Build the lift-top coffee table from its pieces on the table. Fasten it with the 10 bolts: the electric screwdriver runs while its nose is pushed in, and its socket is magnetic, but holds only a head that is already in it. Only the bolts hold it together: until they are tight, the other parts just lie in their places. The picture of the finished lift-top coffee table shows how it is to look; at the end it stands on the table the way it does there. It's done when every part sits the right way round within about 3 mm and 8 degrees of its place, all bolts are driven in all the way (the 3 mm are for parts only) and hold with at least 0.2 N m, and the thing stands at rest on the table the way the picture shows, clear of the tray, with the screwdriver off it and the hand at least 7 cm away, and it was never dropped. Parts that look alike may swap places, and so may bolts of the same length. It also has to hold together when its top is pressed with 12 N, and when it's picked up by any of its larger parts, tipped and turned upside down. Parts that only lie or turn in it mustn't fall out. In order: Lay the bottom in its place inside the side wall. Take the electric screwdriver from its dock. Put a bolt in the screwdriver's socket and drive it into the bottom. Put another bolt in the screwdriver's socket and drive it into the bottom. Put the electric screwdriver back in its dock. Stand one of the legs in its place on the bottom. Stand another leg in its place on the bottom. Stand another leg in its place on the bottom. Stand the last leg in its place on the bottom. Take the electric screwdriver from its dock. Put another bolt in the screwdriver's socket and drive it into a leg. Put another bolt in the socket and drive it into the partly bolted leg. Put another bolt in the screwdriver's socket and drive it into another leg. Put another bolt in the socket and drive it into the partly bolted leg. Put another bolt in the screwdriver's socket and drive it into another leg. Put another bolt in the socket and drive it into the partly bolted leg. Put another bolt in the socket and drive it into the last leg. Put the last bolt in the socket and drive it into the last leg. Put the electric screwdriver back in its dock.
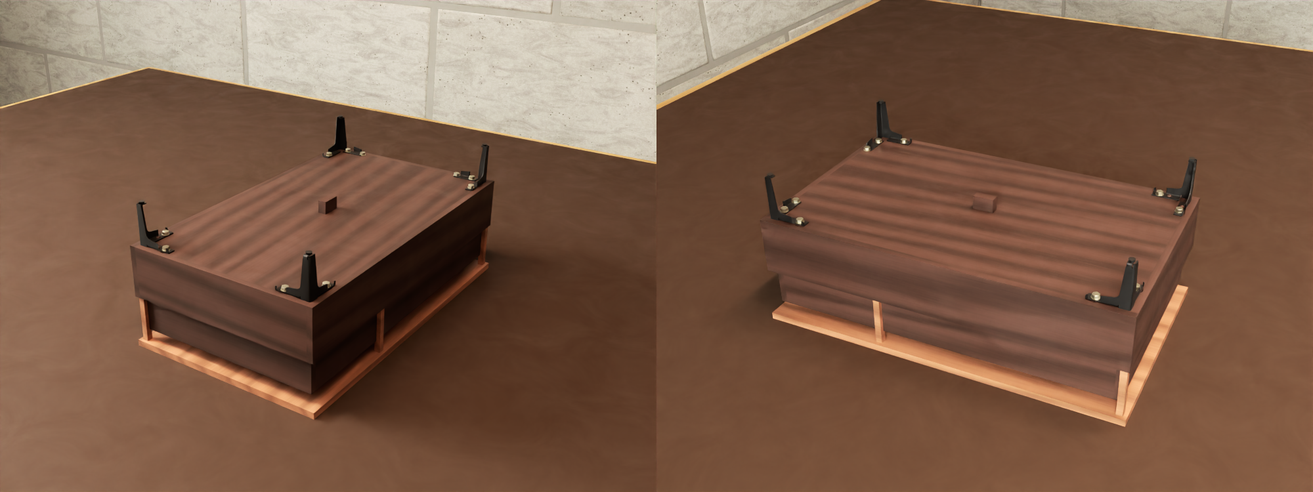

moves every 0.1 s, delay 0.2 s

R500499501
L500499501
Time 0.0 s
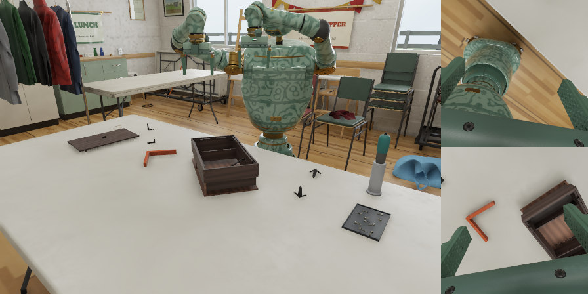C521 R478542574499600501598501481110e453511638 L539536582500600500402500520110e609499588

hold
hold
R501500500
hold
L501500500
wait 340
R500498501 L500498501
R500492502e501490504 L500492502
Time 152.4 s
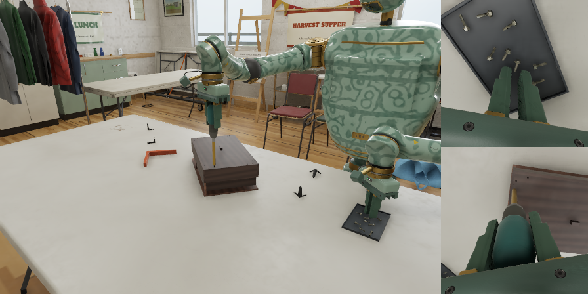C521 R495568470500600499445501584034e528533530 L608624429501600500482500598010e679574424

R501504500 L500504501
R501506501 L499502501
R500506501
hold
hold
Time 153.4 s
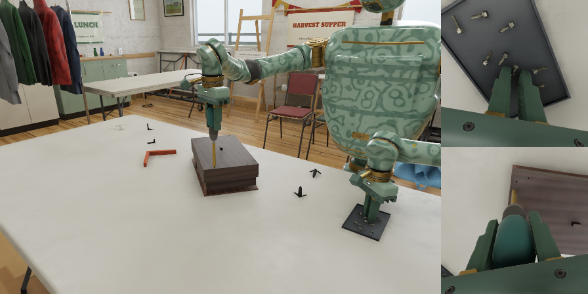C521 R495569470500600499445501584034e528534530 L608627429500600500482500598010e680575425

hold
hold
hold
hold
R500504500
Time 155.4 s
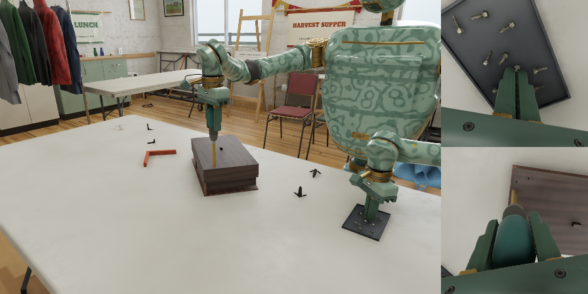C521 R495570470500600499445501584034e528535530 L608627429500600500482500598001e680575425

hold
hold
hold
R500504501
hold
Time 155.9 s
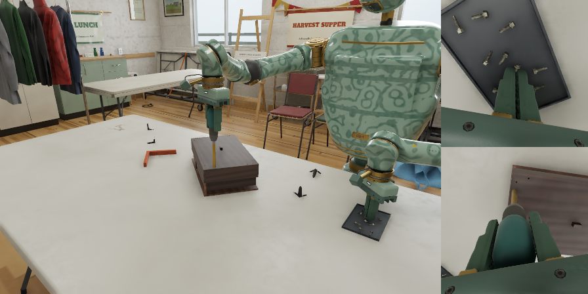C521 R495570470500600499445501584034e528535530 L608627429500600500482500598001e680575425

hold
hold
hold
R500504501
R500504500
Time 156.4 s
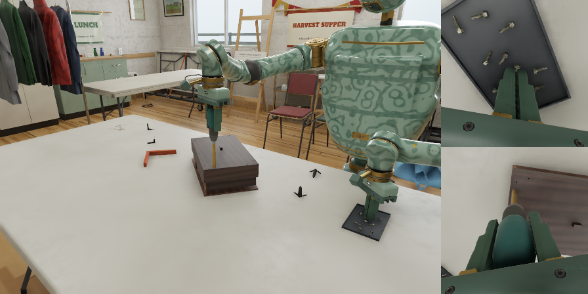C521 R495570470500600498445501584034e528535531 L608627429500600500482500598001e680575425

R500504500
hold
hold
hold
R501504500
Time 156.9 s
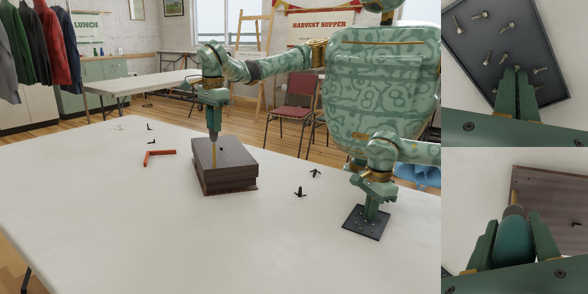C521 R495570470500600499445501584034e528535530 L608627429500600500482500598001e680575425

hold
R500504500
R500504501
hold
hold
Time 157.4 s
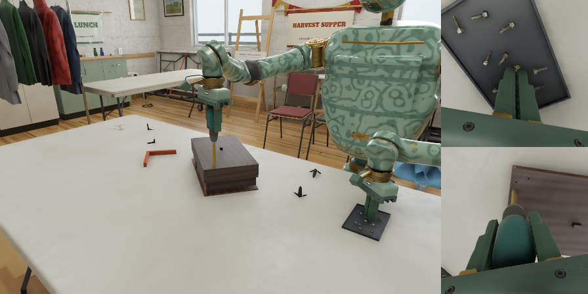C521 R495571470499600499445501584034e528535531 L608627429500600500482500598001e680575425

R500505500
hold
hold
hold
hold
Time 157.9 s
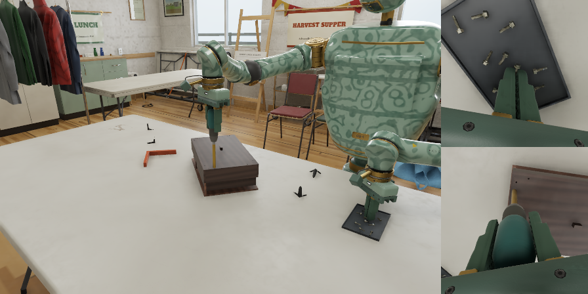C521 R495571470500600499445501584034e528535531 L608627429500600500482500598001e680575425

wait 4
R500504500500499500500
R500502500500496500500
R499494500500496500500
R499479500500498500500
R499474500
R500482500 L500501500500500500500
hold
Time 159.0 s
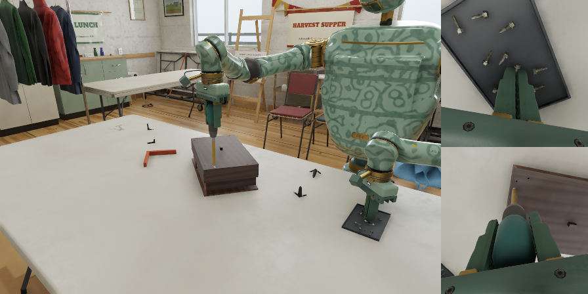C521 R495565469500600499441501581034e528533530 L607627429500600500482500598001e680575425

hold
hold
R501499500
hold
hold
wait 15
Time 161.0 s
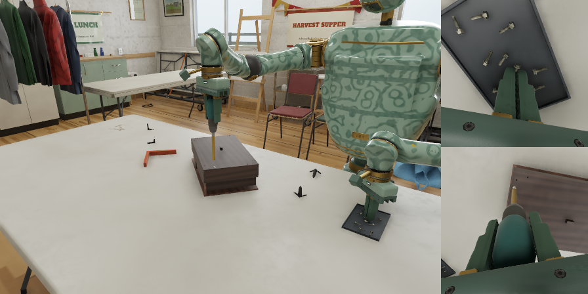C521 R495563469500600499441501581034e528530530 L607627429500600500482500598001e680575425

hold
L500500501
R504498500500502499500 L500497501
R508497501498505498500 L499493501
R514494502496510496500 L495487501502503502500
R519493502495515494500 L489481504504507504500e495497498
R524491501494518492500 L478476508507513507500
R528491500494520490500 L468473511508518510500
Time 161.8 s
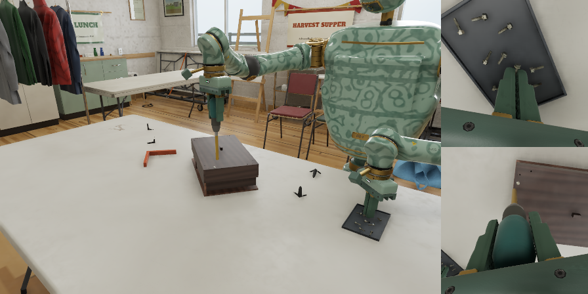C521 R498562469502600495448505586034e526531533 L606624429499600501484499599001e679574424

R530491500494521489500 L462471511509520512500
R530491499495521489500 L460470512509520514500
R529490499495521488500 L460470514509520515500
R528489498496521487500 L461470516508520516500e475499509
R527488498496521486500 L461470516506520518500
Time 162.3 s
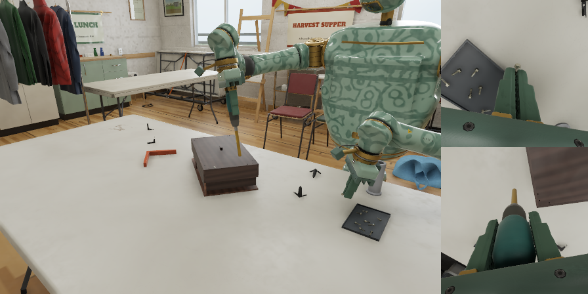C521 R513558469514597481485521597034e523531543 L589609435484597520518483597001e669571424

R526488498496520486500 L460471515505519519500
R526489499497519486500 L459470514505518519500
R527489499498519485500 L460469514505518519500
R525489499498517485500 L462472512504516520500
R521491500499514487500 L466476510503514519500
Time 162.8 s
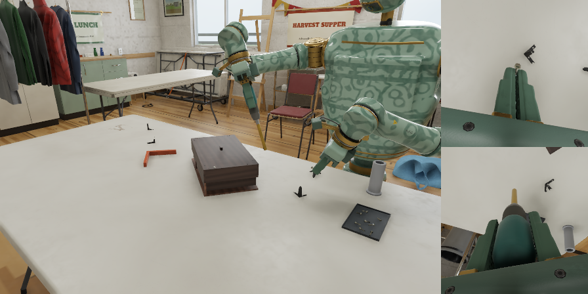C521 R526553467526591467524527593034e522533551 L569595443468586540555483582001e654569430

R515494500499510491500 L475483507501510514500
R510497500499506495500 L485489504500505509500
R505498501500503497500 L494495501500502505500
R502499501500501499500 L499498500
hold
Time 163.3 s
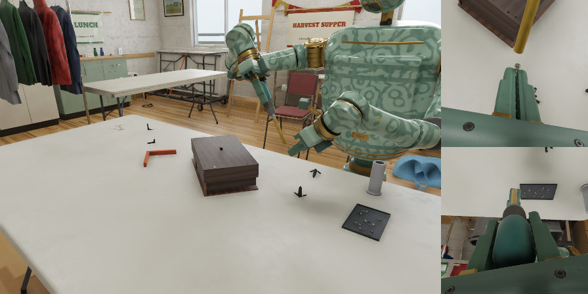C521 R537549466535583456554521582034e522534556 L551582449456571555577499563001e643565435

R500499500
hold
hold
hold
hold
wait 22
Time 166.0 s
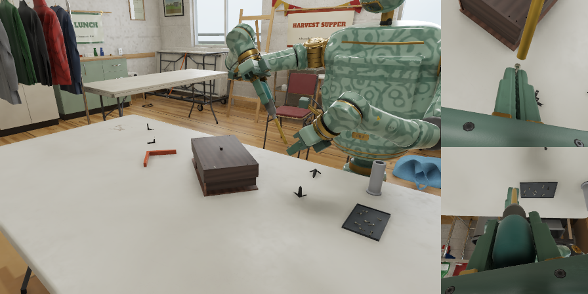C521 R537549466535583456555521581034e522534557 L551582449455570556578500563001e643565435

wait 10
L500498502
L499496504
L499496504
L499496503
L500497502
L501498502
L500499502
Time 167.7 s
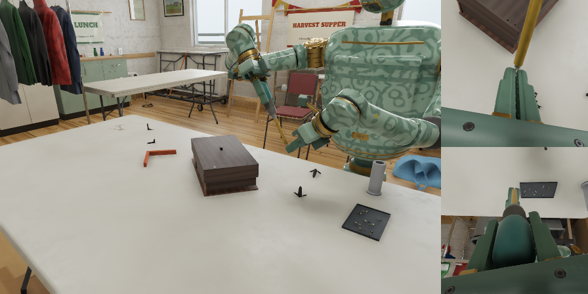C521 R537549466535583456555521581034e522534557 L550580450455570556578500563001e642564436

L498499501
L498498500
L500496499
L502497501
L502498503
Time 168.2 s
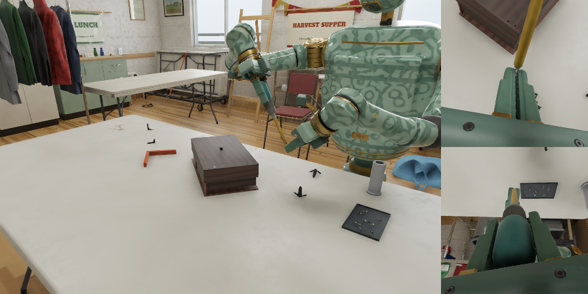C521 R537549466534583456555521581034e522534557 L550580450455570555578500563001e642564436

L500499503501500500500
L499499501
R501500500495490505500
R502500500488476513500
R502500500485468517500
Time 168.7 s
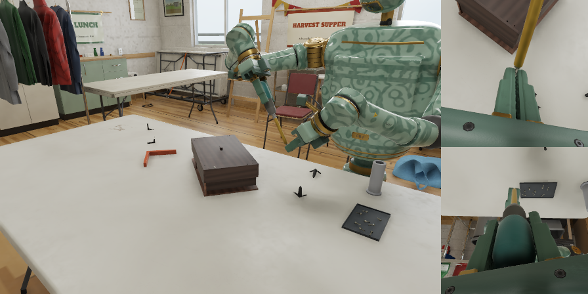C521 R537549467535583456555520581034e522534557 L550580450455570556578500563001e642564436

R501500499484466518500
R501500499484466518500
R500500500484466518500e505514492
R500500500484466518500
R500500499484467518500
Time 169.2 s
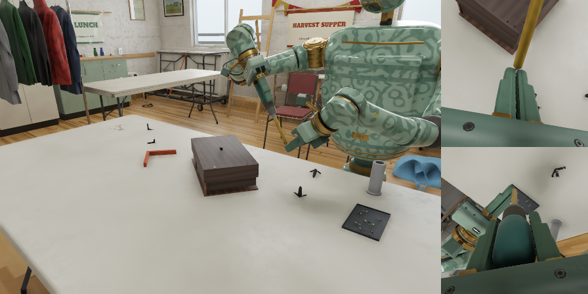C521 R537549467535582455487552585034e523539554 L550580450455570556578500563001e642564436

R501500499490479512500
R501499500497496503500 L500498501
R501499501501505497500
R501499501503507496500
R501499500502506497500
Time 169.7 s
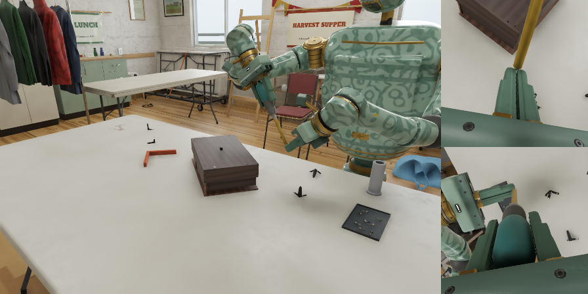C521 R537550467535582455449557564034e525543551 L550580450455570556578500563001e642563436

hold
hold
hold
hold
hold
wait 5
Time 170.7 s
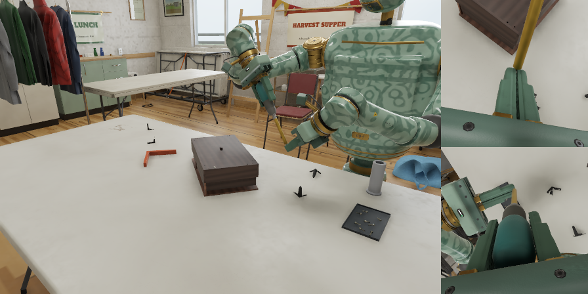C521 R537550467535582455456557569034e524543552 L550580450455570556578500563001e642563436

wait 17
L501500500
hold
L501502499500500500514
L501502499500500500512
hold
hold
L501499500
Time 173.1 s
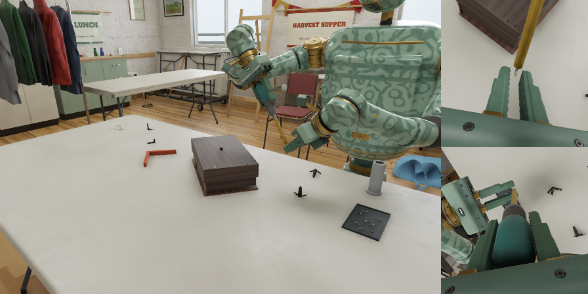C521 R537550467535582454456558569034e524543552 L550580450455570556578500563012e642563436

R500498501 L502497499
R499497502 L504495497
R498495503501500501500 L508492494499499499500
R496495504503500502500 L511490492499498497509e505499494
R493498505505500504500 L512495494500495493500
R490503507508500507500 L511504499500490488500
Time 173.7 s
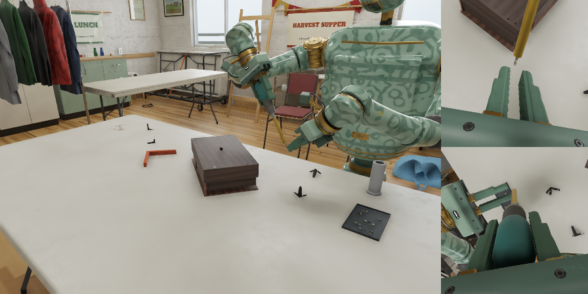C521 R536549468535583455456556570034e524542552 L552578448455571555577499564014e643563434

R488508508512500511500 L508513505499486484500
R487511509515500513500 L507519509498483481500
R486514509515500513500 L507523511497481480500
R486516508515500513500 L508525511496480480500
R487517508514500513500 L508525512496479481500
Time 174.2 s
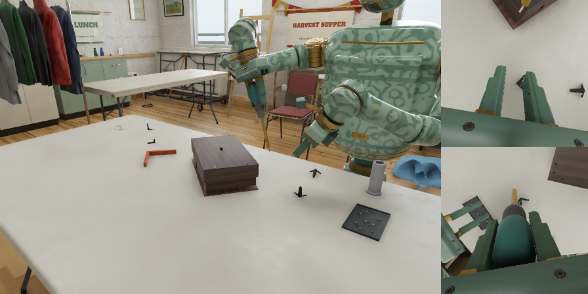C521 R530553472519595475448531579034e523534550 L557584449464583543557483581021e644562432

R488516507512500511500 L508523512495478483500
R492515504509500507500 L508523512494478484500
R496513502506500505500 L508523512493478484500
R498511501 L508523512492477485500
R500508501 L507521512492477487500e488501513
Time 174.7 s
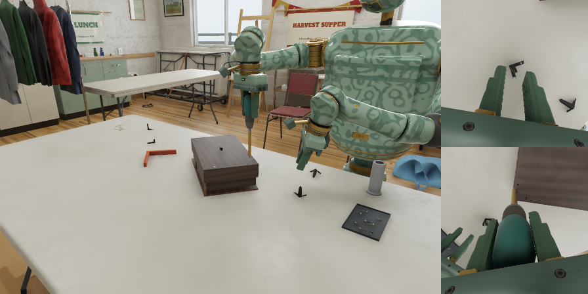C521 R524563475501600498445503583034e523530545 L561597455481596522512480597021e642562434

R501504500 L506521511491478489500
R500501500 L506522510492481490500
L505522507494486493500
L504520505497492497500
R501498501 L502514503499497499500
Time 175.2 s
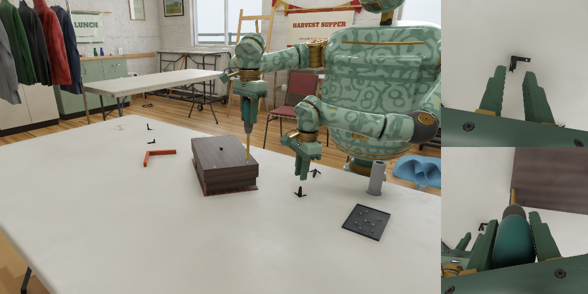C521 R523566475500600499445501583034e523532544 L564610461498600502471497596021e636562441

L501508502
L500504502
hold
hold
L501499500
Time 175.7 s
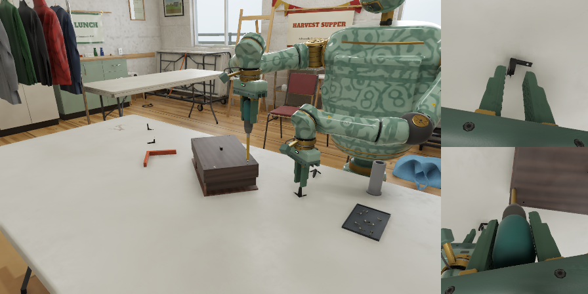C521 R523566475500600499445501583034e523532544 L565616462500600500466500594021e635564444

hold
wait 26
R501500501
R500501501
R500501501
R501499500
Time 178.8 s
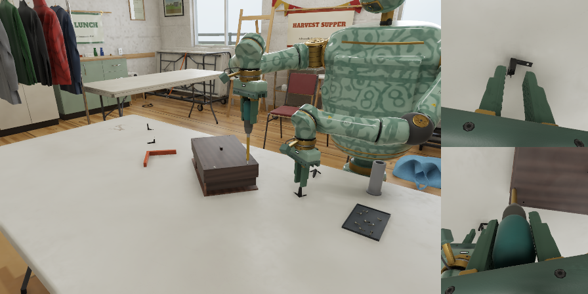C521 R523566475500600499445501583034e523532544 L565616462500600501466500594021e635564444

hold
R501498501
R499499501
R498499501
R499499500
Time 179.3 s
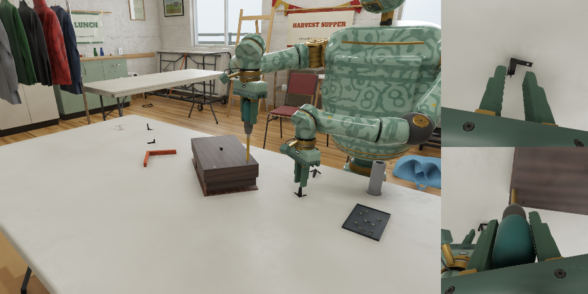C521 R523567475500600499445501583034e523533544 L565616462500600501466500594021e635564444

R500499499
hold
R501501501500500501500
hold
hold
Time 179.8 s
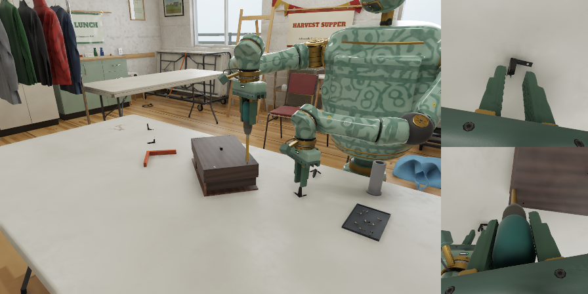C521 R523567475500600499445501583034e523533544 L565616462500600501466500594021e635564444

hold
hold
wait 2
R500500500
R500502500
R500503500
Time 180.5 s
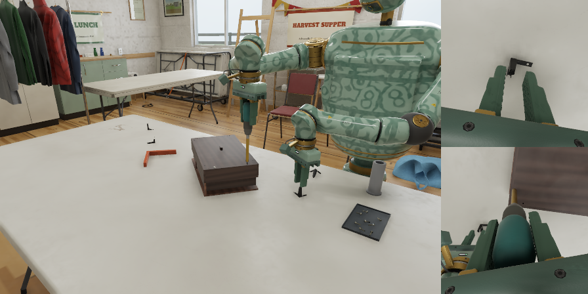C521 R523567475500600499445501583034e523533545 L565616462500600501466500594021e635564444

R501504500
R501504500
R500506500
R500506500
R500504500500500501500
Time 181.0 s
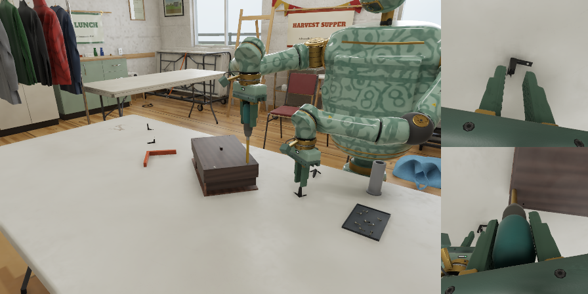C521 R523569475500600499445501583034e523534544 L565616462500600500466500594021e635564444

R500504501
hold
hold
hold
hold
